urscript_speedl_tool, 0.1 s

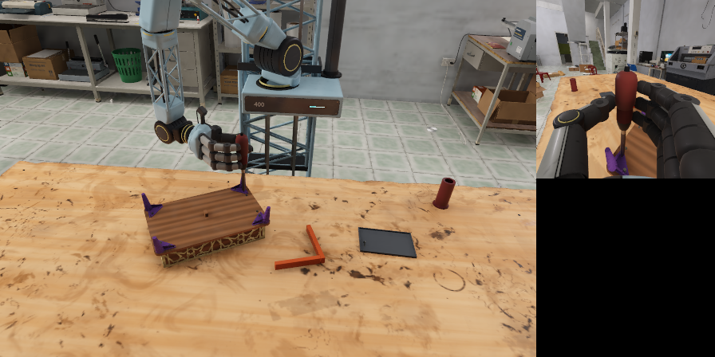R -73 503 882, 82 -2 -57, -57 1 -82, 28, tips 0 -27 176, 30 24 178, 0 24 178, -30 22 178. Camera 702, 1 56 83, 100 -2 0

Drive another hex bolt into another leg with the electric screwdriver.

speedl(in_tool([0.000, 0.000, 0.000, 0.00, 0.00, 0.00]), a=5)
rq_move(232)
set_thumb([0.000, 0.000, 0.000])
set_index([0.000, 0.000, 0.000])
set_middle([0.000, 0.000, 0.000])
set_ring([0.000, 0.000, 0.000])
